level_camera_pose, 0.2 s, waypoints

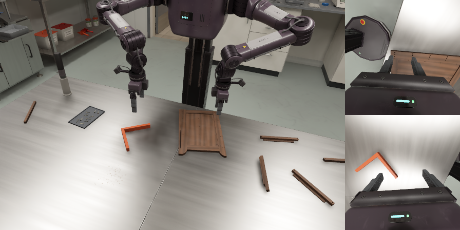R -128 620 908, -1 100 1, 16 0 99, 110. L 250 677 958, 0 100 0, -3 0 -100, 50. Base. Camera 1490, 3 60 80, 100 -4 0
R468655477499600501516500599110 L562669489500600500497500400050 B500500500

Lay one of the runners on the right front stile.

R468655477500600501516499599110 L573668484500600500497500400050
